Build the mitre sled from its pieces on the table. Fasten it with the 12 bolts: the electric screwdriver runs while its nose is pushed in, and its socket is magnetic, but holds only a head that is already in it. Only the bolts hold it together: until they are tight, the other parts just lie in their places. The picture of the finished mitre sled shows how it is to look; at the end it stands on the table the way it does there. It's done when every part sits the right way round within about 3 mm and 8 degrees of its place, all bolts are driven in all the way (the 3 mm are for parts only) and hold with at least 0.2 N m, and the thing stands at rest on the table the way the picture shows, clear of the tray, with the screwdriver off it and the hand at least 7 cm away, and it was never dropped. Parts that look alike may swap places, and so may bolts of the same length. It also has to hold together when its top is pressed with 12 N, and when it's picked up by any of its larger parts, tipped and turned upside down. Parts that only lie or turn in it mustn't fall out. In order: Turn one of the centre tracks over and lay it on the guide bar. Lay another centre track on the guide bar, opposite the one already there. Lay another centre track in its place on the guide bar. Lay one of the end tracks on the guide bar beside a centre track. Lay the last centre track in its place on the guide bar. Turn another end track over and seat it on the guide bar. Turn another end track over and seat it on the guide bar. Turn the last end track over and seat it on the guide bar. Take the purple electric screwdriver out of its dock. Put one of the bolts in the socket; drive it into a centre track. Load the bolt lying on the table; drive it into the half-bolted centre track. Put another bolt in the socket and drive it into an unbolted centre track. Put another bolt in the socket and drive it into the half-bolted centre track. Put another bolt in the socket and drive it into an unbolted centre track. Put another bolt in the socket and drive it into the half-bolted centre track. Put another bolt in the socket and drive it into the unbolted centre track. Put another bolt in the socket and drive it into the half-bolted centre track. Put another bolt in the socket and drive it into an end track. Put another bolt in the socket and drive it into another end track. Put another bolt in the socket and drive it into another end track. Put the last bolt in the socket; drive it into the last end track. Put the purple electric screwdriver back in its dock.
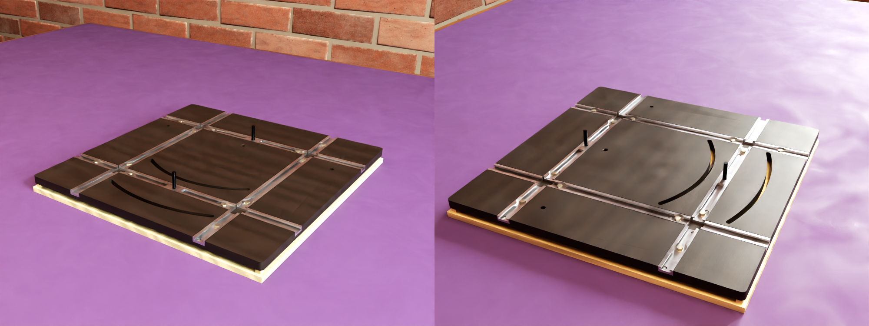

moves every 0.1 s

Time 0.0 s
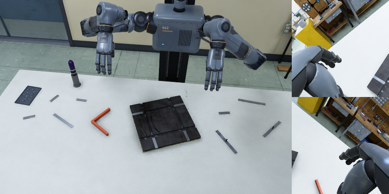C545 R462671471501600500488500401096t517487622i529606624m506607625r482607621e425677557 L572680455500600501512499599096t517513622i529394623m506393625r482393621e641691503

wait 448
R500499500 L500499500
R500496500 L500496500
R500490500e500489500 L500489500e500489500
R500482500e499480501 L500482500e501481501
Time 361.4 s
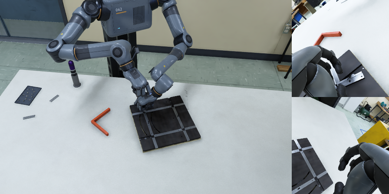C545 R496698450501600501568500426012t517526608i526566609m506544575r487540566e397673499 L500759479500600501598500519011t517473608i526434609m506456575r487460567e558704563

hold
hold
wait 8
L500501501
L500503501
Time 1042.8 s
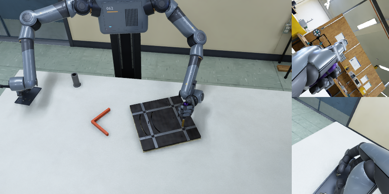C545 R316763511472596497496502600002t517533607i525560609m506544575r487540567e346667558 L537718447408475469464521591000t569406579i525453584m506464573r487463572e578701564

Le494509503
hold
L500502500
L500504501
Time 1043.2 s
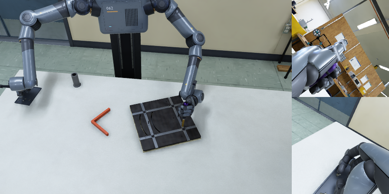C545 R316763511472596497496502600002t517533607i525560609m506544575r487540567e346667558 L537719447408475469464521591000t569406579i525453584m506464573r487463572e576703565

L500505501500500500500
L501505501
L501505500
L501505500
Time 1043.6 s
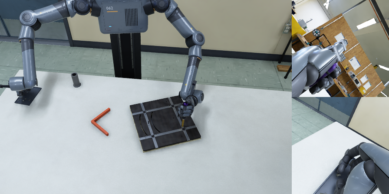C545 R316763511472596497496502600002t517533607i525560609m506544575r487540567e346667558 L537719448408475469464521591000t569406579i525453584m506464573r487463572e576703564

L501505500
hold
L502505501
L502506500
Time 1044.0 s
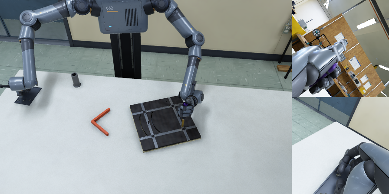C545 R316763511472596497496502600002t517533607i525560609m506544575r487540567e346667558 L537720448408475470464521591000t569406579i525453584m506464573r487463572e575703564

hold
L501506500502500500500
L501506500503500500500
L502506500503500500500
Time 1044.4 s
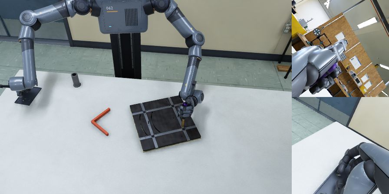C545 R316763511472596497496502600002t517533607i525560609m506544575r487540567e346667558 L537720448408476469464520591000t569406579i525453584m506464573r487463572e576703564

hold
L502506500503500500500
hold
L502506501
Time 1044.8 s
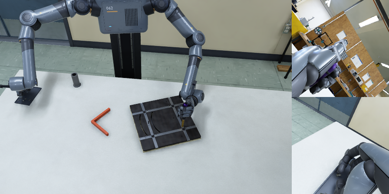C545 R316763511472596497496502600002t517533607i525560609m506544575r487540567e346667558 L537720447407478469465519592000t570406579i525453584m506464573r487463572e576702564

L502507501502499501500
hold
hold
hold
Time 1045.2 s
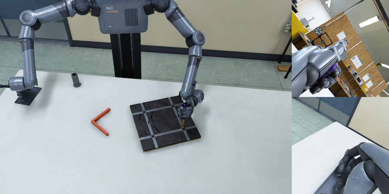C545 R316763511472596497496502600002t517533607i525560609m506544575r487540567e346667558 L537720447408477469465519592000t570406579i525453584m506464573r487463572e576703565

Le496507504
hold
L502507501
hold
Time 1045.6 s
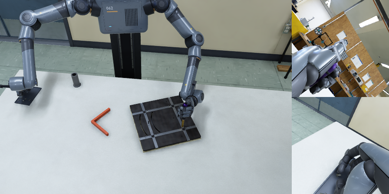C545 R316763511472596497496502600002t517533607i525560609m506544575r487540567e346667558 L537721447408477469465519592000t570406579i525453584m506464573r487463572e575704565

hold
hold
hold
L502507501
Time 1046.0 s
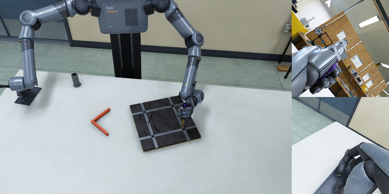C545 R316763511472596497496502600002t517533607i525560609m506544575r487540567e346667558 L537721447408478469465519592000t570406579i525453584m506464573r487463572e575704565

hold
hold
hold
L502507500
